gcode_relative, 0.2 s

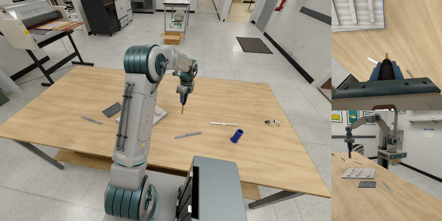R -65 -558 228, 1 0 -100, -51 -86 0, 29. Base. Head -80 47. Camera -63 71 785, 12 -67 -73, -98 -17 0

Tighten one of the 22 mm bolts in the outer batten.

G91 G1 X42.8 Y-10.7 Z-8.6 A0.0 B0.0 C0.0 S19.5
